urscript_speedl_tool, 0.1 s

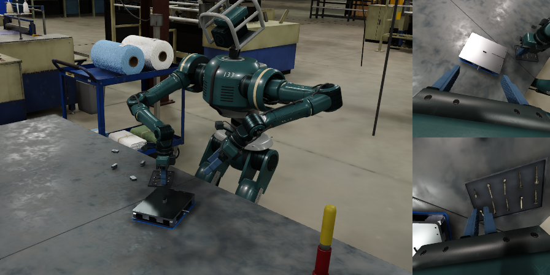R -147 793 1639, 0 100 0, 9 0 100, 12. L 33 607 1389, -66 74 10, 15 0 99, 90. Base. Camera 816, 1 34 94, 100 -3 0

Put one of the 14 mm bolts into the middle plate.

speedl(in_tool([0.001, 0.005, 0.018, 0.00, 0.00, 0.00]), a=5) # right
rq_move(227) # right
speedl(in_tool([0.000, 0.000, 0.000, 0.00, 0.00, 0.00]), a=5) # left
rq_move(46) # left
set_base([0.000, 0.000, 0.00])
